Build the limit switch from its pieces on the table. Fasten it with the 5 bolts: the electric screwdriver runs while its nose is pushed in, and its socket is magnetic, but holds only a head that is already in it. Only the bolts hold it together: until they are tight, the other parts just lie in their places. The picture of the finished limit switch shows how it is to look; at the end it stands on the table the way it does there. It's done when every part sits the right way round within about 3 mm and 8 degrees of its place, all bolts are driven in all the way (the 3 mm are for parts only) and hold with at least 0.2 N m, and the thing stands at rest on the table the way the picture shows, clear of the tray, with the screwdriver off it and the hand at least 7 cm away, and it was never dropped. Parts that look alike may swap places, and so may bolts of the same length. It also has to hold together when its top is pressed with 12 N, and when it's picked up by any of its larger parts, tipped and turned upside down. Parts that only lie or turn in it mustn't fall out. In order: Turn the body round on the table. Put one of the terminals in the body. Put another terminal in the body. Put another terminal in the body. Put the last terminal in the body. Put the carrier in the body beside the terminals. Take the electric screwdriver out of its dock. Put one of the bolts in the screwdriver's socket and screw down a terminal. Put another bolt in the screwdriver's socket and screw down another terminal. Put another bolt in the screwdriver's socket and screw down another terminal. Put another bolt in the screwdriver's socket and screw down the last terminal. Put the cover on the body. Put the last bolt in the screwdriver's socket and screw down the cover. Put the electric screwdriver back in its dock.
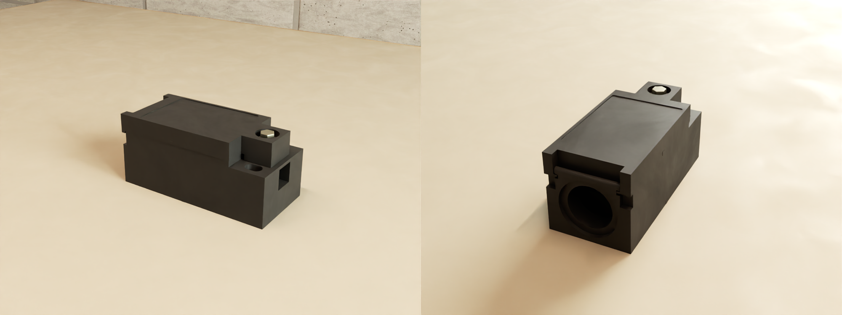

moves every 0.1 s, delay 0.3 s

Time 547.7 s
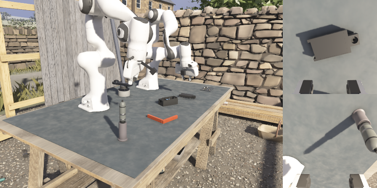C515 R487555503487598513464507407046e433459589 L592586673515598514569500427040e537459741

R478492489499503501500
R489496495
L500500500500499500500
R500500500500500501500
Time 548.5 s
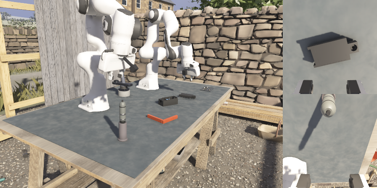C515 R469549491483598511442499419046e431459588 L595586676515598515569500428040e538460742

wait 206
L502500501500500500495
L506500506500499500500
L513500514500497500500
L522501523500494500495
L530502530500491500495
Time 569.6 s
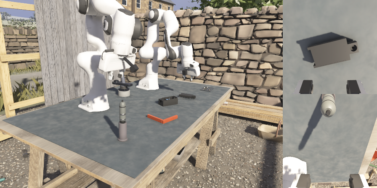C515 R469549491482598511442499419046e431459588 L595586676515598515569500428040e538460742

L536502534500488500495
L538502535499487500495
L536503534499486500495
L534505533500486500495
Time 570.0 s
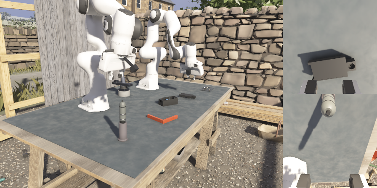C515 R469549491483598511442499419046e431459588 L607587688513598516577500437028e540460743

L534506531500486500495
L535507531500486500495e510506477
L535507534500486500495
L535506535501486500495
